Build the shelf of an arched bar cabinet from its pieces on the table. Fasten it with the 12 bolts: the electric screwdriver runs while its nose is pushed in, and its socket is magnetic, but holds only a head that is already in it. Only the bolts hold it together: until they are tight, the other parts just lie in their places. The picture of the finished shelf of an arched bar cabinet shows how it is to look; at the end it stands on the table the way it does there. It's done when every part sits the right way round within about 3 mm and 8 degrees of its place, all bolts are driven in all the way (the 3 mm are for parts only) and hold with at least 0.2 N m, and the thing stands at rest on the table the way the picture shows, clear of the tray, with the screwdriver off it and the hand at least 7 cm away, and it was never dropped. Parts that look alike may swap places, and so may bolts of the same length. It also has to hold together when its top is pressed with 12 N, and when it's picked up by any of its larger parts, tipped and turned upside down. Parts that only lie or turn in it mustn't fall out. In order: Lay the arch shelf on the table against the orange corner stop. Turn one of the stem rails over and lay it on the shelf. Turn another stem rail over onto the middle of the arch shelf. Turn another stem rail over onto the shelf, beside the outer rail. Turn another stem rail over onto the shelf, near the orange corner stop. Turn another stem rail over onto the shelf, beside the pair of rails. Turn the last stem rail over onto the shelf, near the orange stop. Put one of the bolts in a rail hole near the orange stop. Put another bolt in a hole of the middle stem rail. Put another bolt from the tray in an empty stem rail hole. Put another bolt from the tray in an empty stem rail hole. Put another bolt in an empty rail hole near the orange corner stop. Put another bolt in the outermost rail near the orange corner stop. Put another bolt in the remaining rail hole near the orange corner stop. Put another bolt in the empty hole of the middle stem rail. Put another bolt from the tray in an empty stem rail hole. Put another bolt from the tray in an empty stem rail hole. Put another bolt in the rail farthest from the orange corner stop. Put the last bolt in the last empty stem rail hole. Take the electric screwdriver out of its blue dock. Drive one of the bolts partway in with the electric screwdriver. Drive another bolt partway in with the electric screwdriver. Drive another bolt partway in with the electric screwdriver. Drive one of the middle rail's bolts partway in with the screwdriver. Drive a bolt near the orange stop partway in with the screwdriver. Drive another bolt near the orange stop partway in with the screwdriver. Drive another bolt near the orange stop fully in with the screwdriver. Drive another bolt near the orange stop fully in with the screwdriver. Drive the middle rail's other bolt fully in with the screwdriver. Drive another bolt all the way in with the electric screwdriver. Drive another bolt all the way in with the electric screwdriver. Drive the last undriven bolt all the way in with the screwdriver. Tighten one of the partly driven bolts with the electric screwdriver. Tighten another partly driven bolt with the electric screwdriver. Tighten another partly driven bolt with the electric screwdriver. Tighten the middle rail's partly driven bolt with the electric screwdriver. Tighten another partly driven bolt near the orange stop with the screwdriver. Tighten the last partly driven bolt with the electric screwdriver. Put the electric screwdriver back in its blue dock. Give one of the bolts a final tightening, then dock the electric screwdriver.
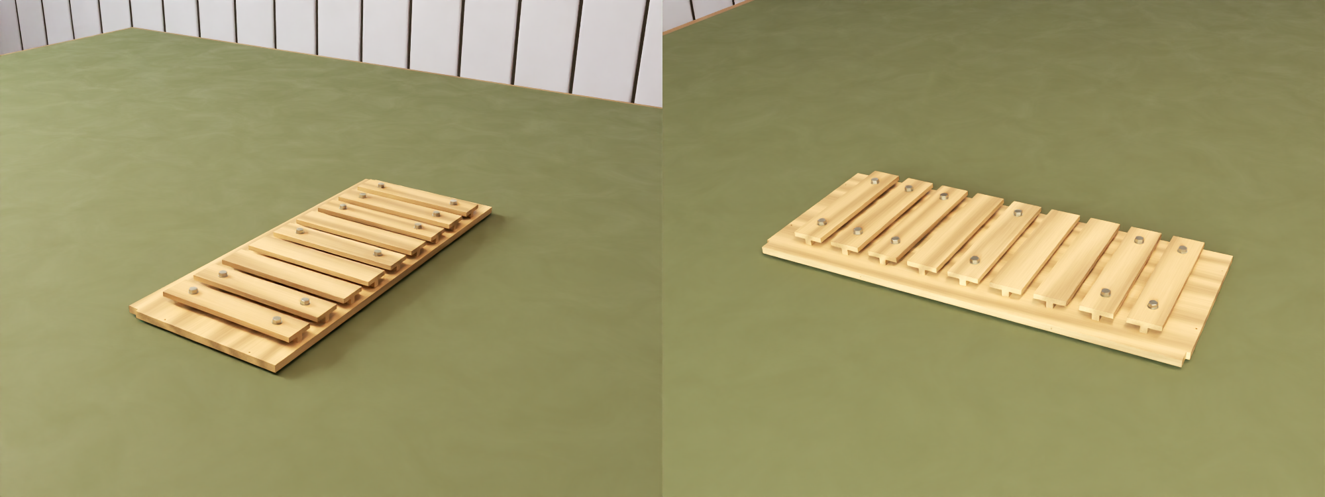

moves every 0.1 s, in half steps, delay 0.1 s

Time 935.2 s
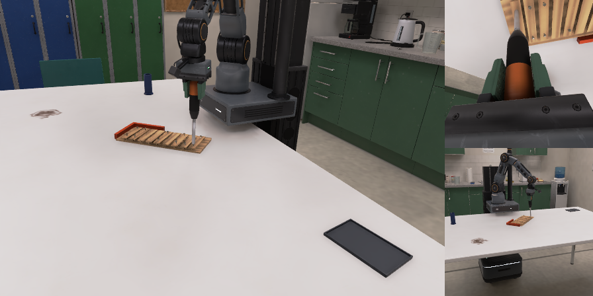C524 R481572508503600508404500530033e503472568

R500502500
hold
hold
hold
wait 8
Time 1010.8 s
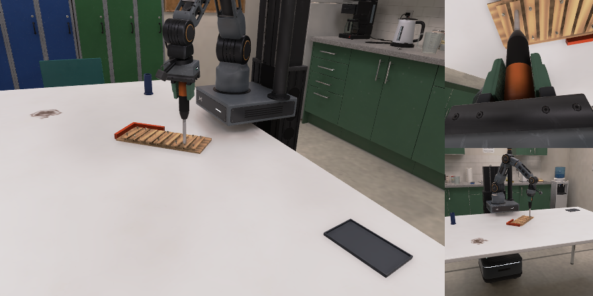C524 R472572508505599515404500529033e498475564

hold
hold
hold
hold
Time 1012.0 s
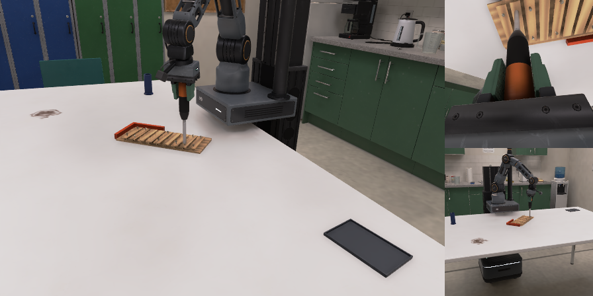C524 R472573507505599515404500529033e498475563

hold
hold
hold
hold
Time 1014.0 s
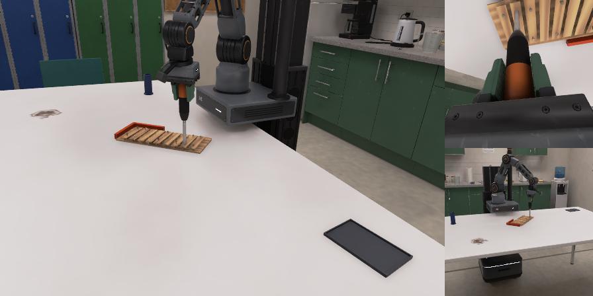C524 R472573507505599515404500529033e498475563

hold
hold
hold
hold
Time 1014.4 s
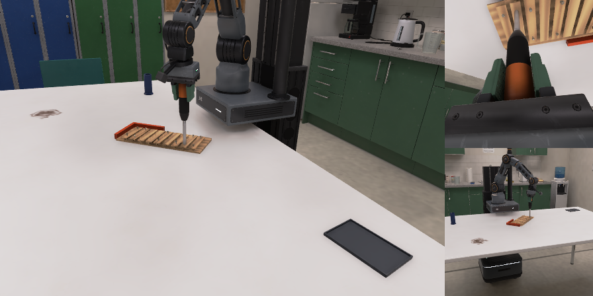C524 R472573507505599515404500529033e498475563

hold
hold
hold
hold
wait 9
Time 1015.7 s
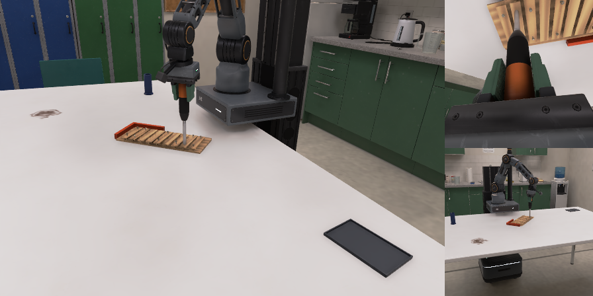C524 R472573507505599515404500529033e498475563

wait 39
R500502500
R498500501498500499500
R492500502496500495500
R487502504497500490500
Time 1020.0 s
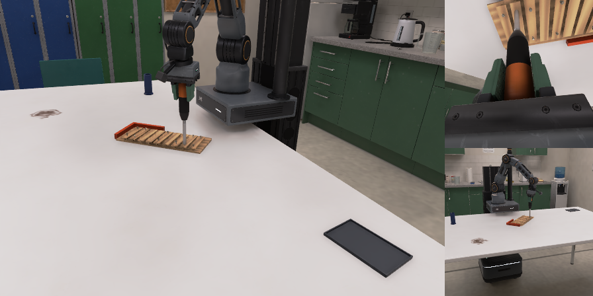C524 R472573508506599514404501529033e497475564

R481502506496500487500
R479504506493500485500
R477504507493500485500
R477504507495500485500
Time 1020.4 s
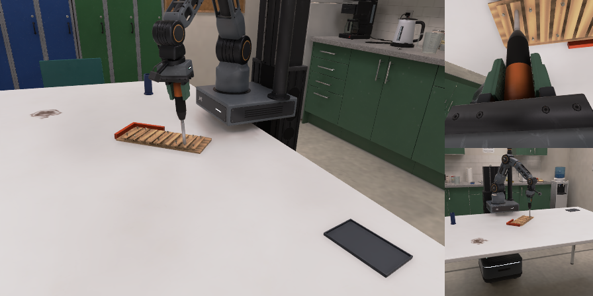C524 R468573509516598511405512529033e493476563

R475506508495500483500
R475506508495502483500
R477506507495502485500
R479506506495500485500
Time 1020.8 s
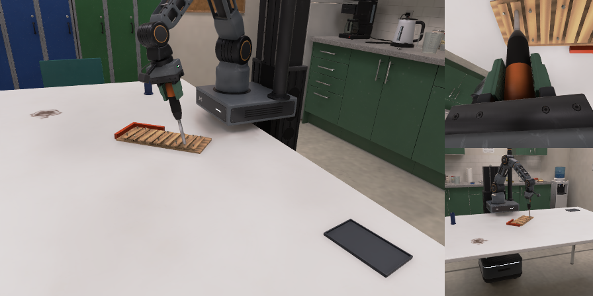C524 R463574510530595507408527529033e488478563

R479506506493500485500
R479506506494500487500
R481506506495500489500
R485506505497500490500
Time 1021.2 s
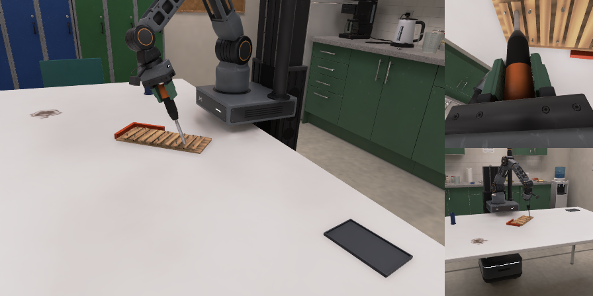C524 R458575512541591504412538527033e482481562

R486504502497500490500
R490502503498500494500
R494498502
R496492501
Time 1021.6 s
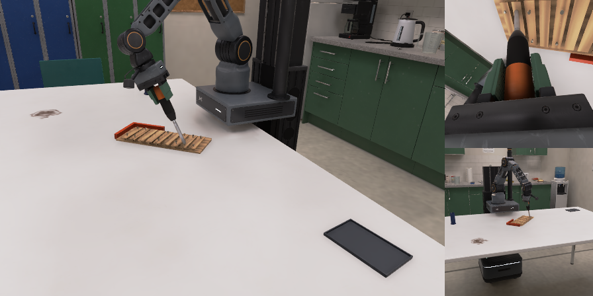C524 R456576513546589502414544526033e480483561

R498486501
R500484500499500498500
R502486499
R502482499501500502500
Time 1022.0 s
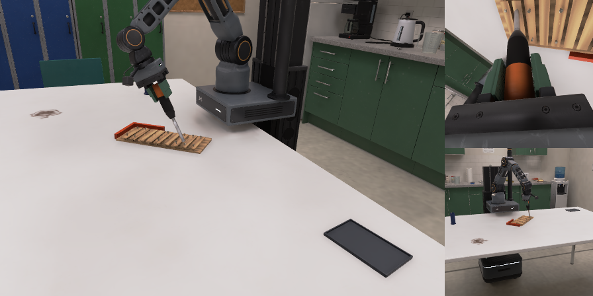C524 R455574512546589502414544526033e480482562

R504474499502500506500
R509472495504500511500
R515476493506498521500
R520480490509498529500
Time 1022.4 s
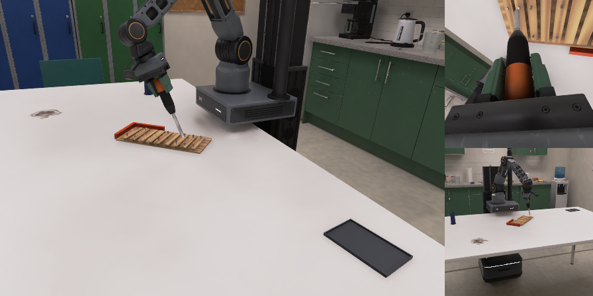C524 R457569512540592504411538527033e486478564

R525484486509498535500
R527488485509498535500
R525490486510500532500
R518494490508500525500
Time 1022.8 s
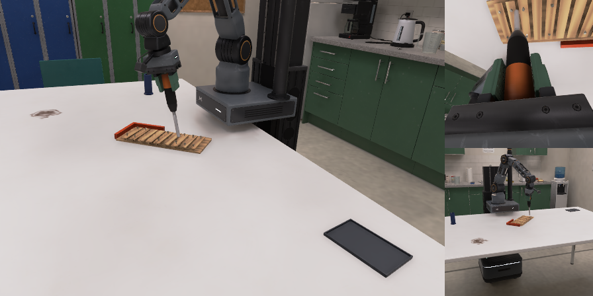C524 R462566509515598511405512528033e494475565

R513496494505500515500
R508498498502500508500
hold
hold
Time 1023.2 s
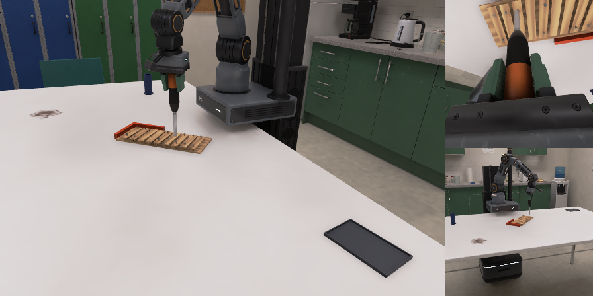C524 R465566508505599514404500528033e496474565

R498498501500500500500
hold
R500498500
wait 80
R501498502
R499500504498498501500
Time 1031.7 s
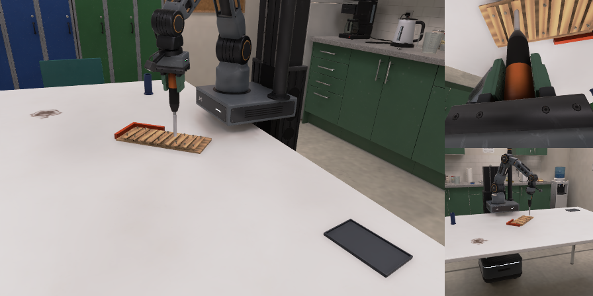C524 R465566508505599514404500528033e496474565

R499502509496496499500
R499504509496496499500
R499504509496498499500
R499502509496498499500
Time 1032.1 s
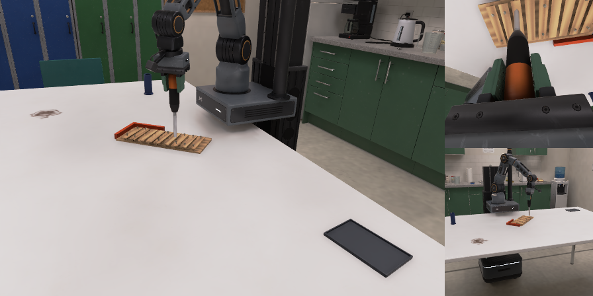C524 R464567510505599512403502526033e497474567

R499502511496496499500
R499504511496496499500
R499504509496498499500
R499504511495498497500
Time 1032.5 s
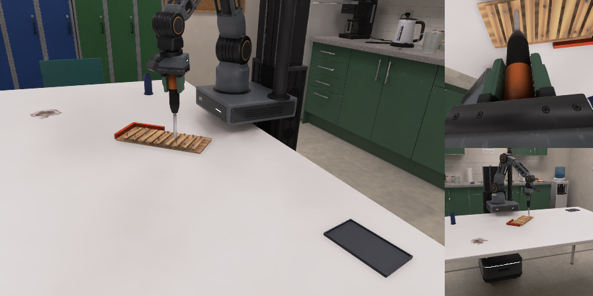C524 R464569512505600508403503523033e497473569

R497504509495496497500
R497504509496496499500
R499504509
R501504504498498499500
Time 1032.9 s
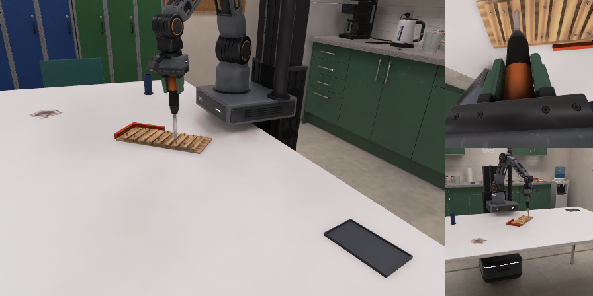C524 R464570514506600505402505521033e497472571

R500506500
R500504500500500500500
R500502500
hold
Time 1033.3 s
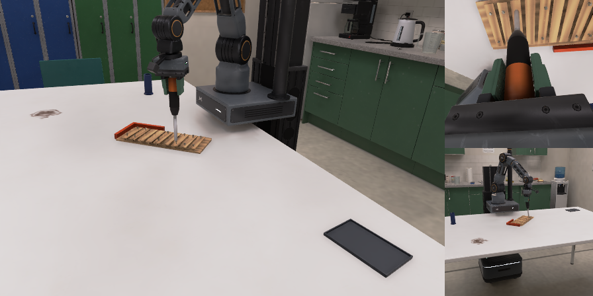C524 R464571514506600505402505521033e497473570

R500500500
R500500500
R501500502
R500500500
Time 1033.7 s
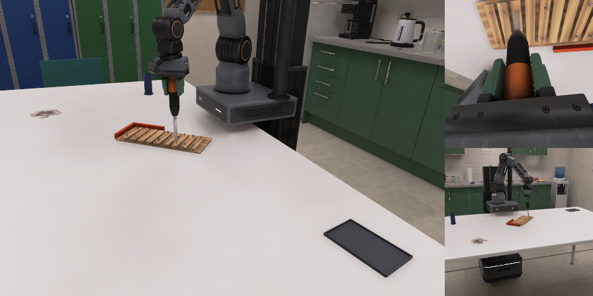C524 R464572514506600505402505521033e497473570

R500500500
hold
R500500500
hold
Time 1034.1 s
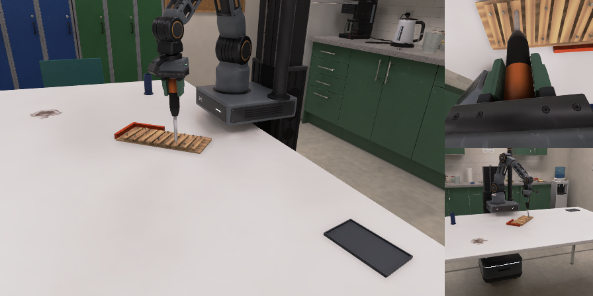C524 R464572514506600505402505521033e497473570

hold
hold
hold
hold
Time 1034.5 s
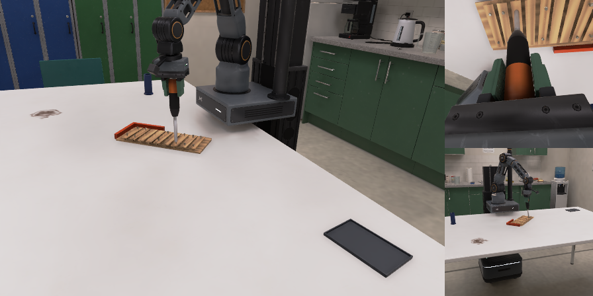C524 R464572514506600505402505521033e497473570

hold
hold
hold
hold
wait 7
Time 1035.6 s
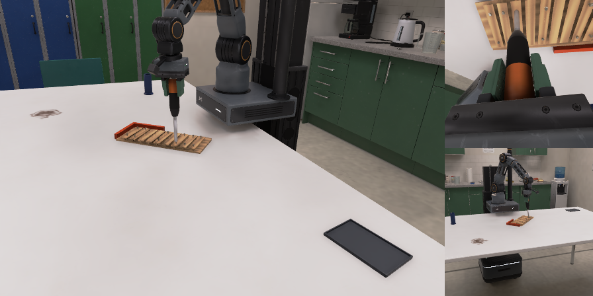C524 R464572514506600505402505521033e497473570

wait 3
R499498498
R501498496504500501500
R504496493507500502500
R505496490505500503500
